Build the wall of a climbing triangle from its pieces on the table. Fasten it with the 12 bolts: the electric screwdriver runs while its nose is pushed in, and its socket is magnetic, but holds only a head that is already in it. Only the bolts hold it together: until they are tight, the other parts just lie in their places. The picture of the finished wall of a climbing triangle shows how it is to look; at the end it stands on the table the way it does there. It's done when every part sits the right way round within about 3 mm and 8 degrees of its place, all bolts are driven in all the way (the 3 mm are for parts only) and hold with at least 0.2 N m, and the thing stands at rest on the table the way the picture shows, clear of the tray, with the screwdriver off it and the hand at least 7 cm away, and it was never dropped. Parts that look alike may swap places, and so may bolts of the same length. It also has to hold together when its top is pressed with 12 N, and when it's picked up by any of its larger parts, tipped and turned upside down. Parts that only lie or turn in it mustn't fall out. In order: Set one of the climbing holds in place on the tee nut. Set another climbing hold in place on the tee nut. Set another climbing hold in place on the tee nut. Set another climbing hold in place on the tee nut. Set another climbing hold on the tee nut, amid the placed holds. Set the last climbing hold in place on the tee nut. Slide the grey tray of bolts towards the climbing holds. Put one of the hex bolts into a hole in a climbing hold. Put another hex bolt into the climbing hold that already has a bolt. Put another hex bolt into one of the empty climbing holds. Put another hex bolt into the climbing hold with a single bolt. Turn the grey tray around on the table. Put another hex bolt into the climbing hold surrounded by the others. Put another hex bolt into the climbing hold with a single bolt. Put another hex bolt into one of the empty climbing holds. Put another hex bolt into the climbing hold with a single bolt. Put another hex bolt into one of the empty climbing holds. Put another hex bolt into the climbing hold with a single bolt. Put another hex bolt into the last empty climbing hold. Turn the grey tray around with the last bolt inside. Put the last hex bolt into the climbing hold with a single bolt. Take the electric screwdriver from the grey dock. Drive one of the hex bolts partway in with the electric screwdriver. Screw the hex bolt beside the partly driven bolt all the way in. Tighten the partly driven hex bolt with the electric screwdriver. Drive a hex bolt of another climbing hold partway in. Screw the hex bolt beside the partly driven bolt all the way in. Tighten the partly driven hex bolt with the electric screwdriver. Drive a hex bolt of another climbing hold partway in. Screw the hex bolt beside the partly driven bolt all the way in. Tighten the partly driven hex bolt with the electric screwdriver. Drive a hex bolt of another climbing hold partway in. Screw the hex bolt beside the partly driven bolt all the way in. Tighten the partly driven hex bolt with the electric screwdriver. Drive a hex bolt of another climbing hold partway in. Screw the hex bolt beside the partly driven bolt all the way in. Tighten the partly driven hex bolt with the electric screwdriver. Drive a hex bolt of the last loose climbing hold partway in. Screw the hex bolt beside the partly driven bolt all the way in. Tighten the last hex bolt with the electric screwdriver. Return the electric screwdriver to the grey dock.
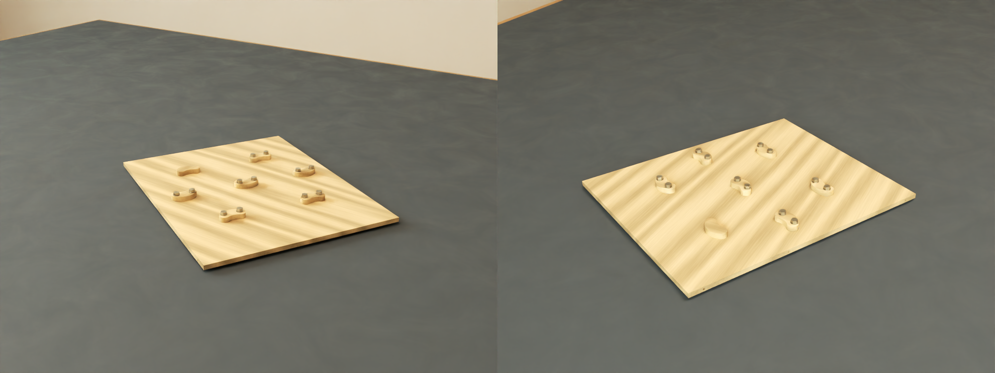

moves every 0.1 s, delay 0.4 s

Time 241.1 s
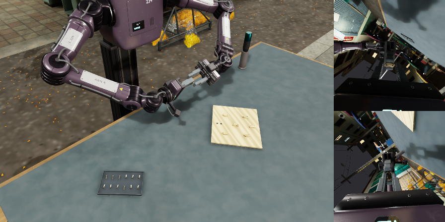C540 R525656487574500568466587537013e403617448 L524656486426500433559549435035e573621606

hold
L499499500500500500497
hold
hold
hold
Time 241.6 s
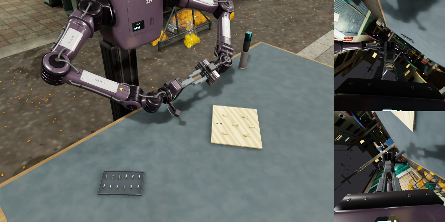C540 R525656487574500568466587537013e403617448 L524656486426500433559549435026e573621607

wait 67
R500500501500500500514
hold
hold
L499499501
hold
hold
R497499498 L502499503
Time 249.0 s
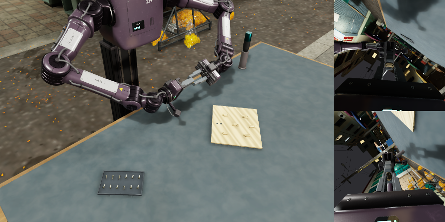C540 R525657487574500568466587537022e403617448 L524656486426500433559549435026e573621606

R493499495 L506499507
R488500489500500503540 L509501508501500498500
R483502482501500507540 L511504504504500496500
R480505475502501513540e487484500 L512508497509500492500
R480509470502502519540 L512512489513500488500
R480511468503502523540 L512514483516500485500
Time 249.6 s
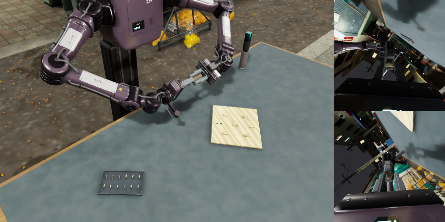C540 R523657486574500568466587537027e402617448 L525656488426500433559549435026e573620608

R478512466503503525540 L512515482519499483500
R476511466502505525540 L512515482519499482500e507478466
R476510466502506525540e496484500 L512516483519499482500
R476509466502507525500 L512515483519498482500
R478508466501508524500 L512515484519498482500
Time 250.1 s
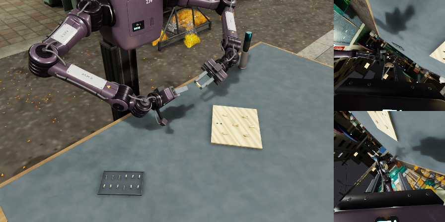C540 R513661472573518566444572541056e394608448 L532661484428525435567549445026e575614604

R478510467501509524500 L513515484519498482500
R478509467500510523500 L514513483519498481500
R478508465500512523500 L515512484519498481500
R478510464499513523500 L516511485519498481500e472476439
R477512464498513522500 L516511486518498481500
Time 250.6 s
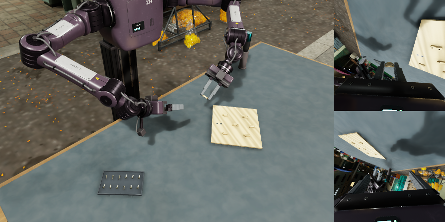C540 R501666452565549559424538552110e391600449 L539670474446568451584540464026e577602583

R476512464498514522500 L515510487517498482500
R475511465497515521500 L514513489515498484500
R476507466496515520500 L512517490513498486500
R477505467495516520500 L508521494509499490500
R478506466494517519500 L504523498504500494500
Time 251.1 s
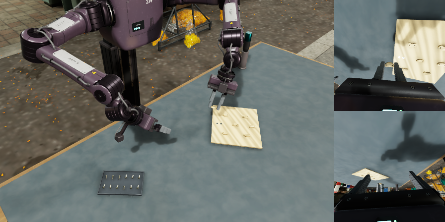C540 R488672432550574545429506570110e395595447 L548677465477595479596519478026e565590552

R478505465494518518500e523492496 L503522502502500497500
R477506465493518518500 L501517502
R476506464492518517500 L500510502
R475508465491518515500
R477511468491517513500
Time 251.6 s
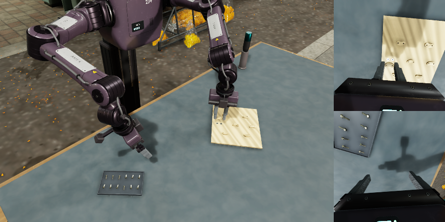C540 R474677412530591527456489589110e402591445 L554687460499600500599501483026e544594531

R481513473492515511500
R488516481493511508500
R494520490495506504500
R497520496498502502500
R499516499
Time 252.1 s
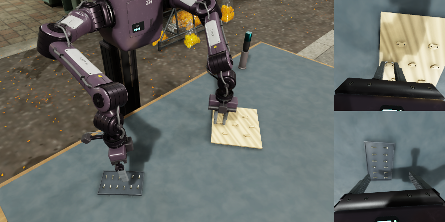C540 R461681392508599507492494599110e411590444 L554692459500600500599501483026e542598530

R500509502
R500503502
hold
hold
hold
